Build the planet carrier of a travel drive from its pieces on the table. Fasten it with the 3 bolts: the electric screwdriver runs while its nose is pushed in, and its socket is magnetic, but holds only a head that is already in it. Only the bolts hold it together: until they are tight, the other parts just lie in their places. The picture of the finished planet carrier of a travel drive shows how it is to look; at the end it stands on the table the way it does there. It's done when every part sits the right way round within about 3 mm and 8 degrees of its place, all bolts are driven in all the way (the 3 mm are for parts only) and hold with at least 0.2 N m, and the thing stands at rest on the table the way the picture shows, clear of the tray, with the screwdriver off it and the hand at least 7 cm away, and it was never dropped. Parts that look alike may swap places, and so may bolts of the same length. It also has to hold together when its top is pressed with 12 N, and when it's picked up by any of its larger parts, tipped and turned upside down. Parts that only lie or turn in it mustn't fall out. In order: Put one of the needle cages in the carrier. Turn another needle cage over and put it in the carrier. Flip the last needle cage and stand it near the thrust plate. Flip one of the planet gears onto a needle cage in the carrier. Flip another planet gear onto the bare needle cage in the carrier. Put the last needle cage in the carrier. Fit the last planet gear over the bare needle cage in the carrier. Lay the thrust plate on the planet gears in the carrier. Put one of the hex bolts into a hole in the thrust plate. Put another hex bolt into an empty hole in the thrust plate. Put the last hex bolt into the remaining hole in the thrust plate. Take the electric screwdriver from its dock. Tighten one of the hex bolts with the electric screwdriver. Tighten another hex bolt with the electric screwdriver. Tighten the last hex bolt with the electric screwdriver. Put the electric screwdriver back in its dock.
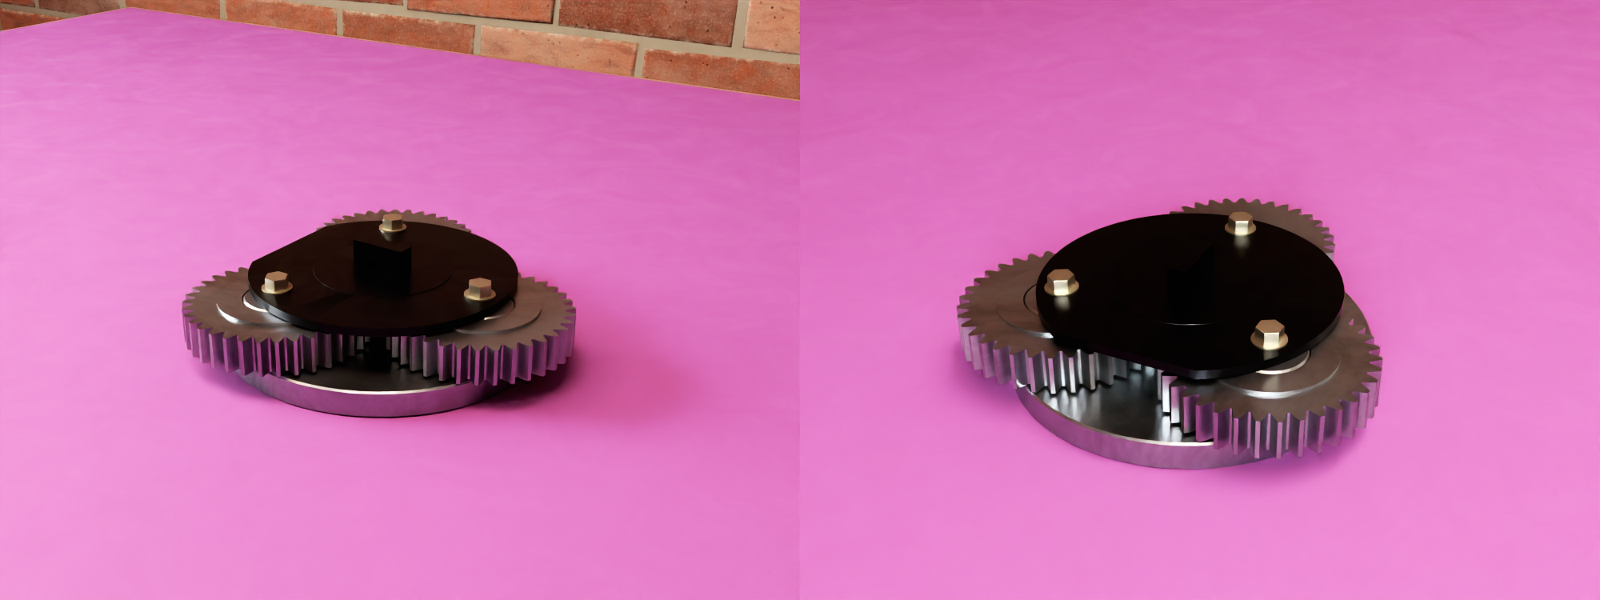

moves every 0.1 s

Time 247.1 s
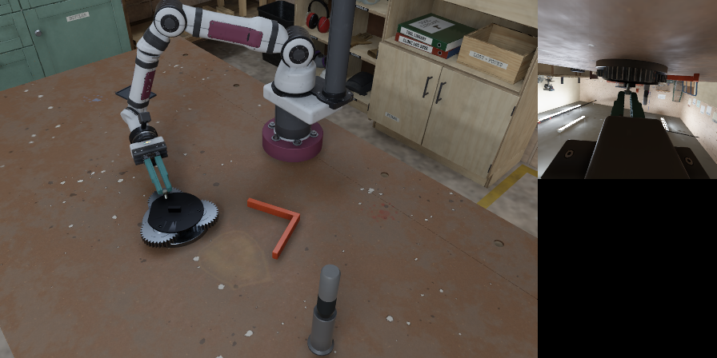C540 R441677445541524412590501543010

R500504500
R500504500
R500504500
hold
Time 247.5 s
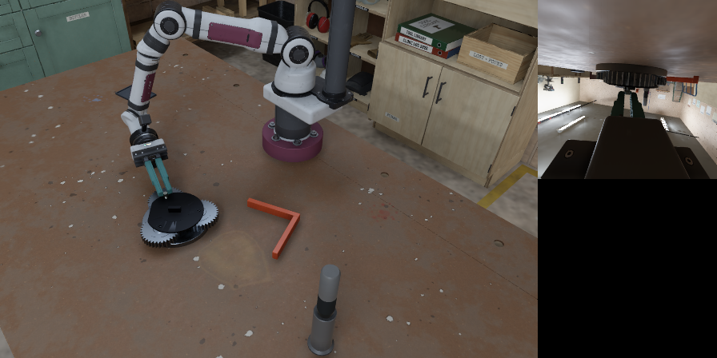C540 R441679445541524412590501543010

hold
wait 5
R500500500500500500515
R500500500500500500510
hold
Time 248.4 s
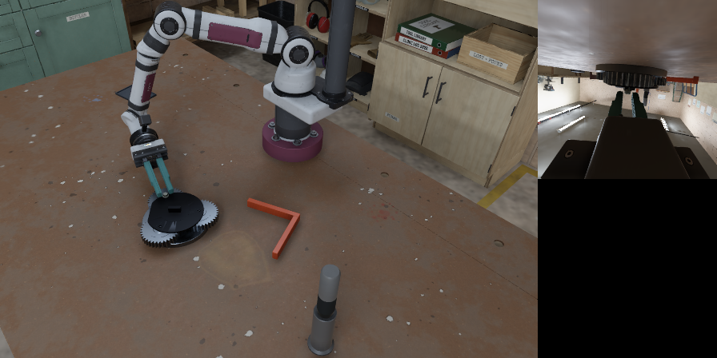C540 R441679445541524412590501543016

hold
hold
R500497500
R501494500
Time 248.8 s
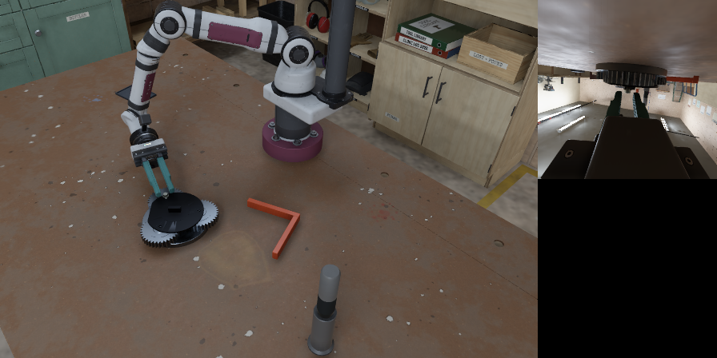C540 R442678445541524412590501543020

R501490500
R501488499
R500488500
R500490500
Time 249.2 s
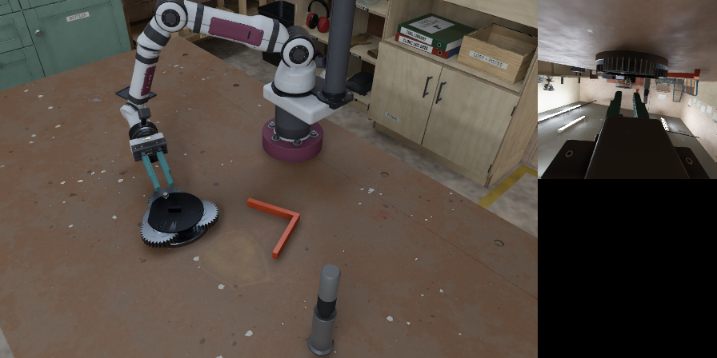C540 R442673445541525412590501543020

R500494500
hold
R500499500
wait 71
R499500502500500500496
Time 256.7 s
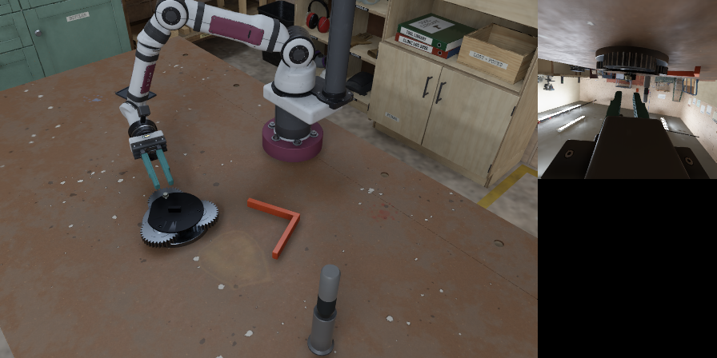C540 R442672445541524412590501543020

R497501508502500501500
R494501516504500501500
R490502526507500503500
R487503535510500504500
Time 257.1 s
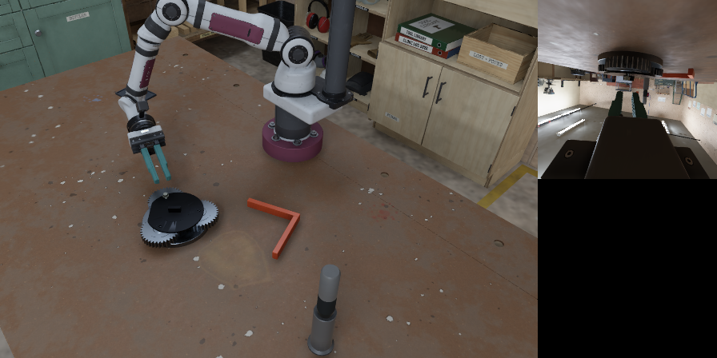C540 R440673451541530414590500543016

R485503544512500505500
R484503550514500505500
R484502552515500505500
R484503553515500506500
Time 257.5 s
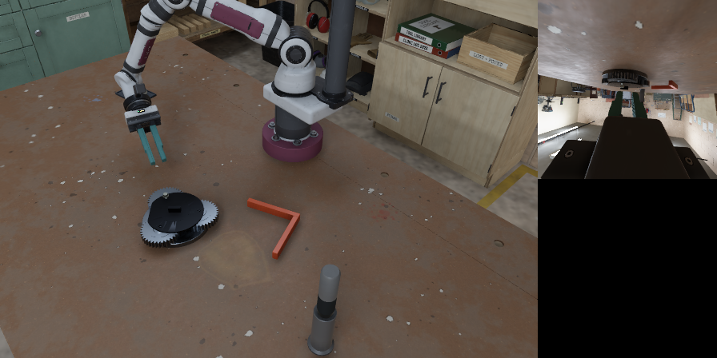C540 R434674468538545419591499542016

R484503555515500506500
R483504556515501506500
R484505555515501505500
R485506553515500506500
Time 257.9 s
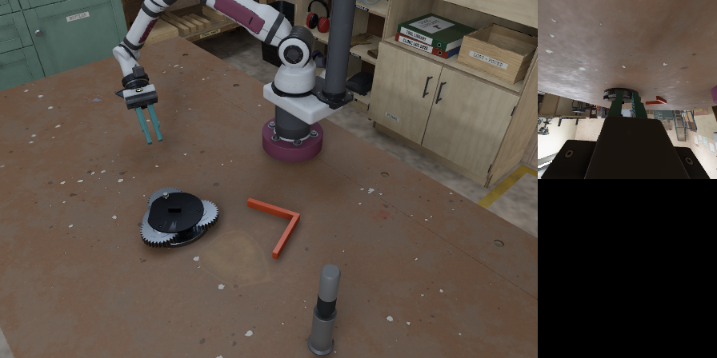C540 R427675494532565431592497540016

R484505553515500506500
R483505554516501506500
R483505554516501506500
R483504554515501506500
